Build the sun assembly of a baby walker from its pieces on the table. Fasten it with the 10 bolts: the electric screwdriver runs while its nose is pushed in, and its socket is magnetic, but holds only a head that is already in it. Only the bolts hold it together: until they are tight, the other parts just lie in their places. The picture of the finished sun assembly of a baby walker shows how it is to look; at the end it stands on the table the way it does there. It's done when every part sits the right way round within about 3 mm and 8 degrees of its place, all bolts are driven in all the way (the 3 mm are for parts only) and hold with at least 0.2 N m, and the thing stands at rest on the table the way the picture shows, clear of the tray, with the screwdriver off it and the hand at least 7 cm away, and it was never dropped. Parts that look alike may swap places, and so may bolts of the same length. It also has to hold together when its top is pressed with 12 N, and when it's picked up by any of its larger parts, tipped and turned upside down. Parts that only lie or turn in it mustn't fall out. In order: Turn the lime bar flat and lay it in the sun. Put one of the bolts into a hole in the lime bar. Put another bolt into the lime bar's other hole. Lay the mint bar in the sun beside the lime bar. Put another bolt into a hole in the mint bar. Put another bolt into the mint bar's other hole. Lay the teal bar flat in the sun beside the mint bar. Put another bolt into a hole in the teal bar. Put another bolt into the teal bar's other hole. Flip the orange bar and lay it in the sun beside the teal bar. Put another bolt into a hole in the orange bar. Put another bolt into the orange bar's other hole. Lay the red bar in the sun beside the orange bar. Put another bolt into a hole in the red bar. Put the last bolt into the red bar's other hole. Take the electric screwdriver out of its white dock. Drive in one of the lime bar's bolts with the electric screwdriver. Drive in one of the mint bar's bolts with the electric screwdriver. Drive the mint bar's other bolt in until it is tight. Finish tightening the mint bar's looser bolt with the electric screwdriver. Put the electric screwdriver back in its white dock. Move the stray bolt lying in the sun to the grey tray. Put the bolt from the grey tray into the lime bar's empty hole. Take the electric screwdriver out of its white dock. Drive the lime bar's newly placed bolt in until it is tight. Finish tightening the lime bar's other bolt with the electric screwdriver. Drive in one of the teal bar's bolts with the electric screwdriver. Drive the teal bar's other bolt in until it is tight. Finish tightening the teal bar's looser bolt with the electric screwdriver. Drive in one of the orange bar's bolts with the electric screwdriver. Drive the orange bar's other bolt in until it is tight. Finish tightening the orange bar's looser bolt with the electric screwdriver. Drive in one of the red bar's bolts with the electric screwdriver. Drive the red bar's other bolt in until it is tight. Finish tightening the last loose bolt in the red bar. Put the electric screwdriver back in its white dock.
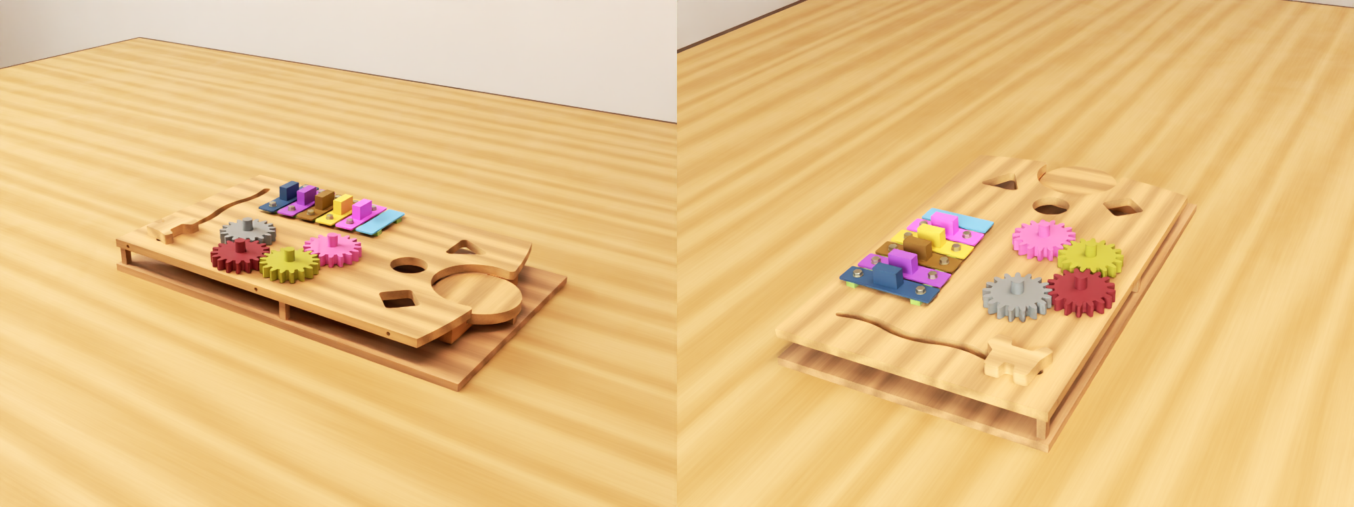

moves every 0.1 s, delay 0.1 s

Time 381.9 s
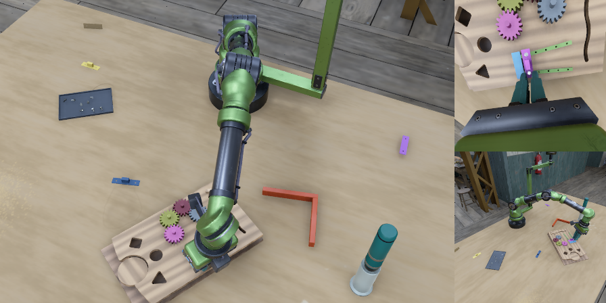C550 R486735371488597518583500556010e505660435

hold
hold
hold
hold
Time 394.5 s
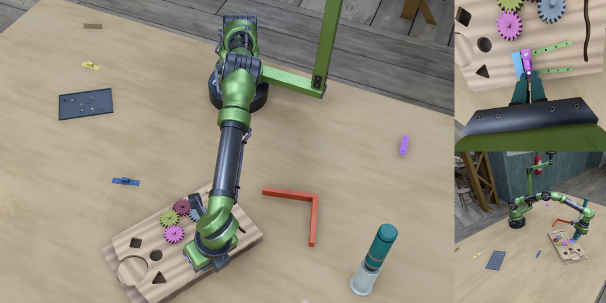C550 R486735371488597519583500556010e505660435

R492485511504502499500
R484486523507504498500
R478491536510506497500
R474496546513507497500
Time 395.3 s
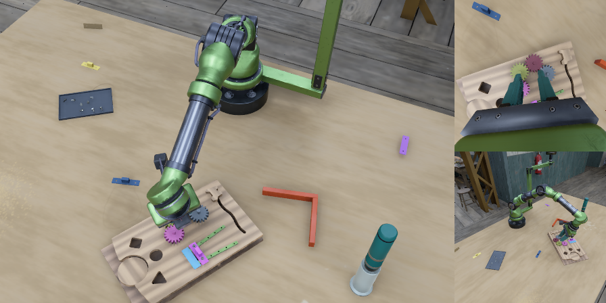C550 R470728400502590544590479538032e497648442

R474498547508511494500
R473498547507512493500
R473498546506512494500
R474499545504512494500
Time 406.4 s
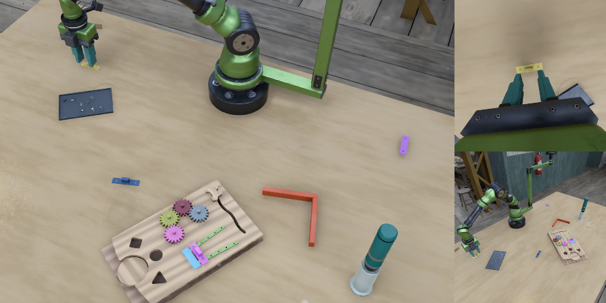C550 R396739536500600500591500459032e451637501

R501510501
R500505500
hold
hold
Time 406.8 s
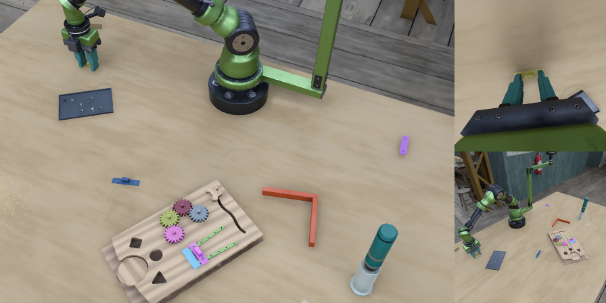C550 R397743537500600500591500459032e449639501

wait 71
R500500500500500500468
hold
hold
hold
hold
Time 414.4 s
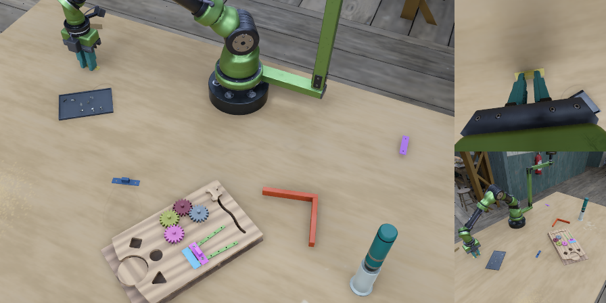C550 R397743537500600500591500459019e449639501

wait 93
R500495500
R500488499
R503482493500497499500
R508477483499494497500e514487490
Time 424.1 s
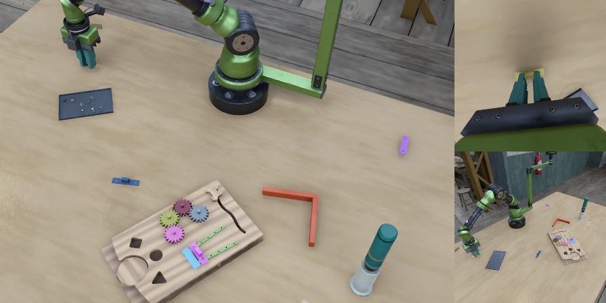C550 R397741537500600500591500459017e450638501

R515477471498489495500
R521480462497484493500
R525483457497481492500
R527485456498481492500
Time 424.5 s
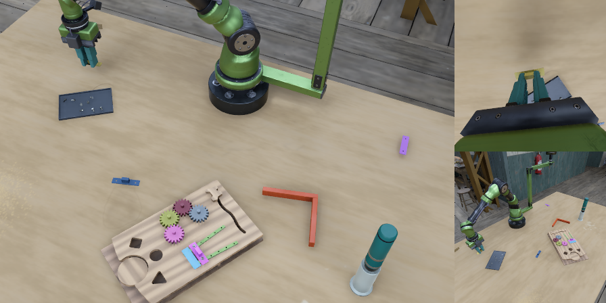C550 R403731524506600498597493475017e458631496

R528488455498481492500
R528491455498480491500
R528494456498479491500
R528495456499479492500
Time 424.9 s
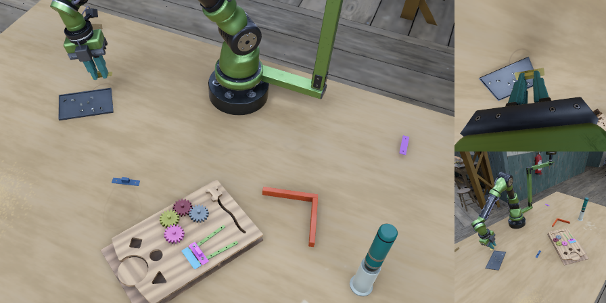C550 R413726507517599498599483501017e467625492

R529497456499479493500e514496486
R529500456499479493500
R529501455499479493500
R529500456499479494500
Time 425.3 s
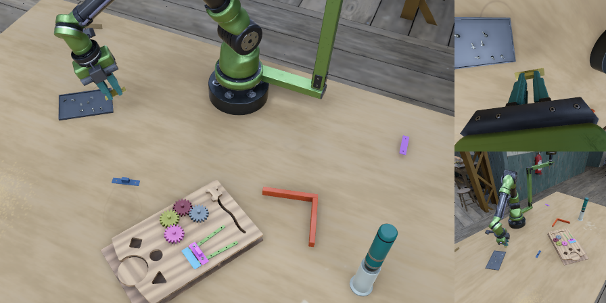C550 R427724484529595505589471536017e474623486

R529500456499479495500
R528500457498478496500
R528500457498478496500
R528500457497478497500
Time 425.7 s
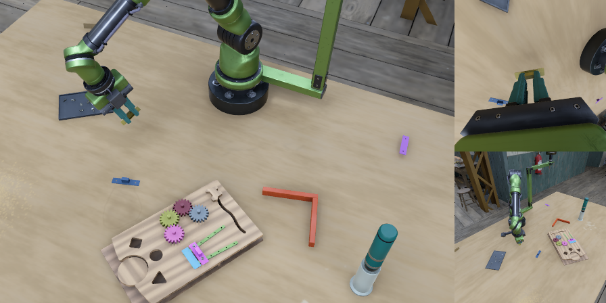C550 R440724465533593515569465564017e478623480

R529500457497478498500
R528500458496478500500
R528500458495478500500
R529500456495478501500
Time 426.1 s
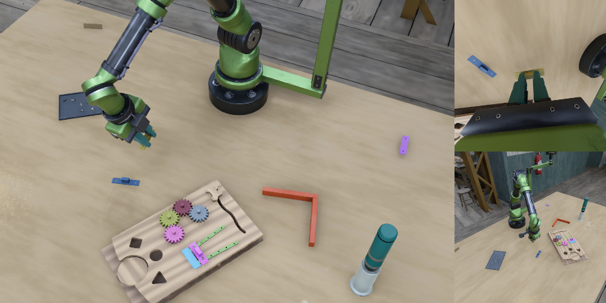C550 R453724445529593522542467585017e482624475

R529501455494478502500
R529502456493477502500e513505484
R529502457493477502500
R529502457492478502500
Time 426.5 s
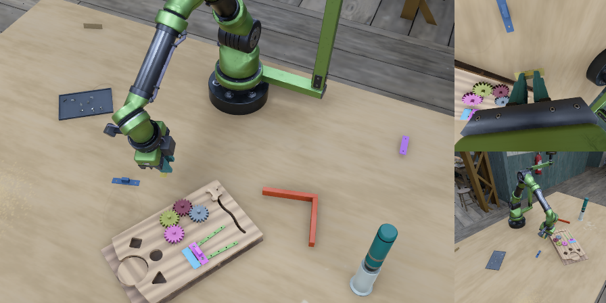C550 R466725425519596522510475596017e487626468

R528502456491478502500
R527502455491478503500
R528502456491478503500
R529501456490478503500
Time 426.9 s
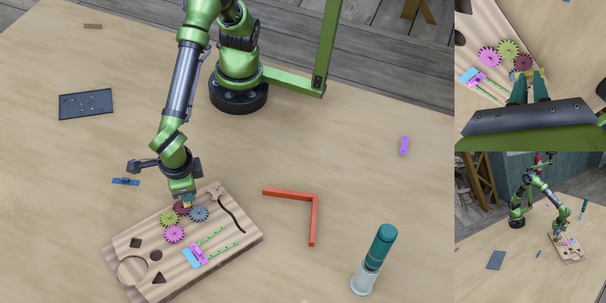C550 R478726406508598515477487596017e492629461

R527501459490481503500
R523501465492484503500
R517503476494488502500
R510507487496493500500
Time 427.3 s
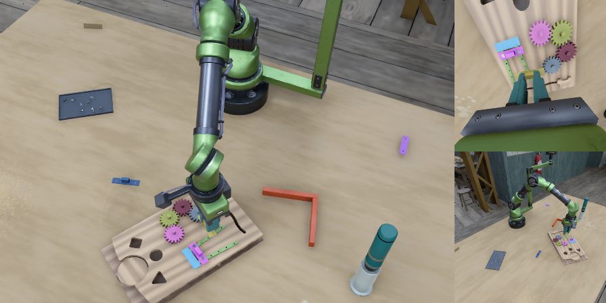C550 R490726388501600503450497586017e496633455

R505509494498497500500
R501507498
R500504500
hold
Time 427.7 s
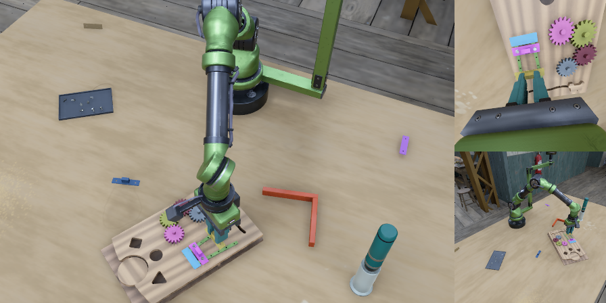C550 R493729384500600500444500583017e497635453

hold
hold
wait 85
R497503497
R493506495
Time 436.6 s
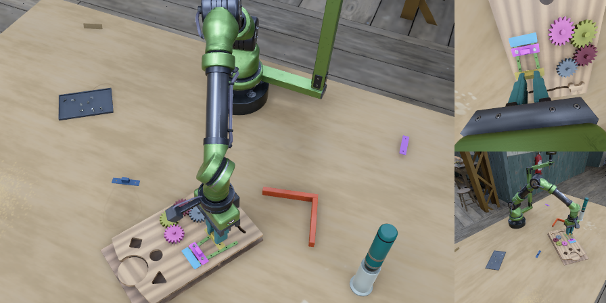C550 R493730384500600500444500583017e497635453

R490508494
R489509493
R492509495
R497507497
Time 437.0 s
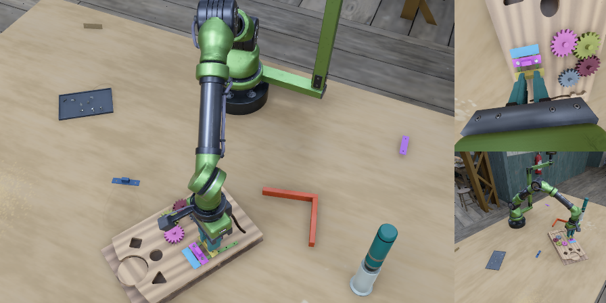C550 R488734381500600500444500583017e495639450

R500505499
R500504499
hold
R500502500
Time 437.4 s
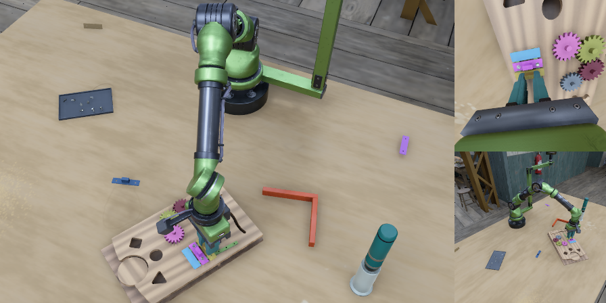C550 R488735380500600500444500583017e494640448

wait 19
R500502500500500500514
R500502500500500500508
hold
hold
hold
hold
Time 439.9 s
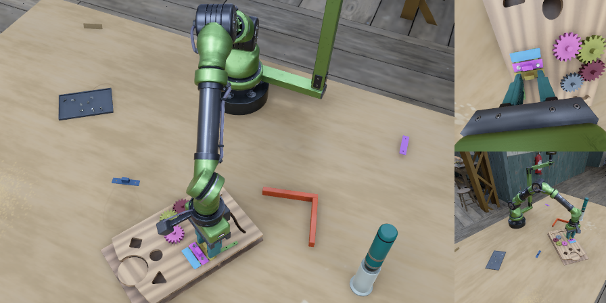C550 R488736380500600500444500583029e494640448

hold
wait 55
R500496500
R500490500
R494486504499505500487
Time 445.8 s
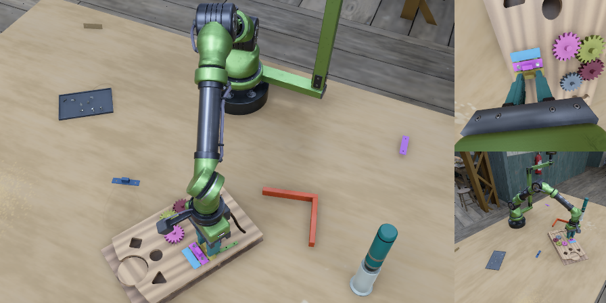C550 R488735381500600500444500583025e494640449

R485486512499513501500
R475489522499521502500
R468494529498529502500e501480521
R463498533496533502500
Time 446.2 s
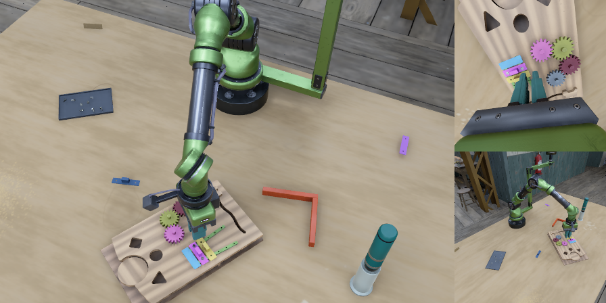C550 R480729388497600498466501594012e494634454

R464499535495533502500
R464500535494533503500
R464500534493533503500
R463499533492533502500
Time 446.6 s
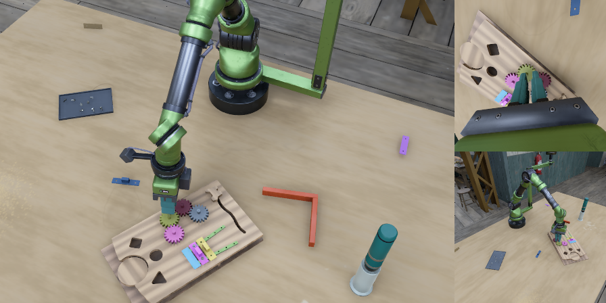C550 R464729403491599492517510598012e494626464

R464499532491533502500
R464498531489532503500
R465497532488531503500
R465498533487531502500
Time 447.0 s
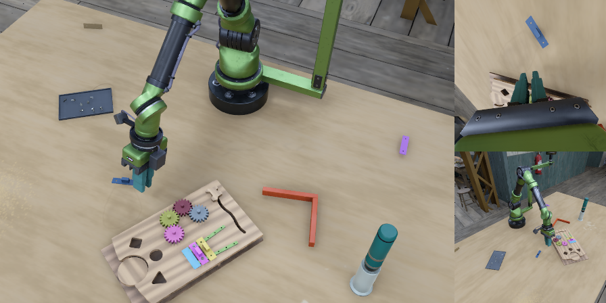C550 R447728417481597483561525575012e493621473

R466498534486531502500
R467498535485530503500
R467499535485530504500
R466499536486531504500
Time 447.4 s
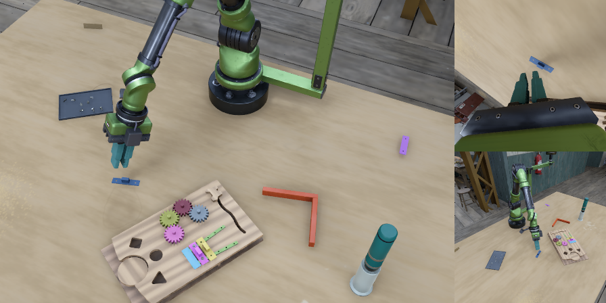C550 R432727433467591473586541531012e492618481

R466499537487531504500
R466499538487531505500
R466499539487531505500
R467500540487531505500
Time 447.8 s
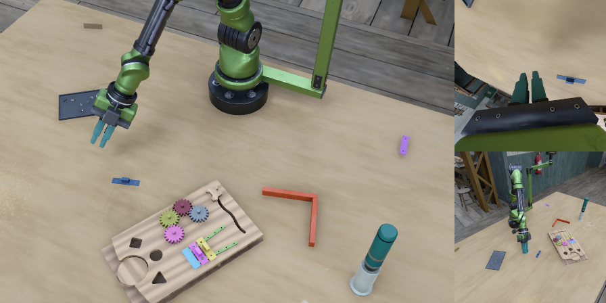C550 R419727448450583475587547486012e490617485

R468500540487530505500e484503507
R469500539486530504500
R470500539486531504500
R470500538485530505500
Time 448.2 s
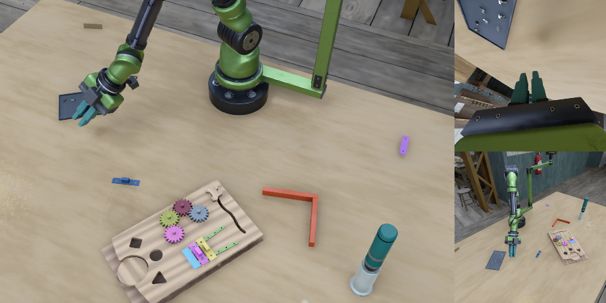C550 R403727468434574487561543434012e483619489

R470500539484529506500
R471499540483529506500
R471499540482528507500
R473500539483525507500
